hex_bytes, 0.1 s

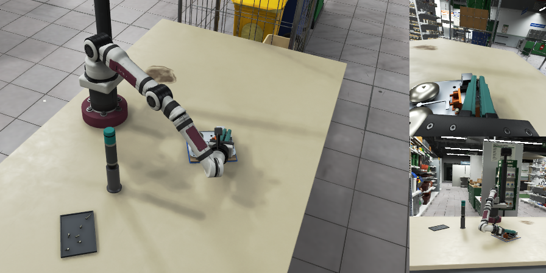R 148 1010 1236, 22 19 96, 97 -6 -22, 6. Camera 1820, 4 64 77, 100 -7 0

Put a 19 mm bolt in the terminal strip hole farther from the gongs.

8097FC80C800800800FFF
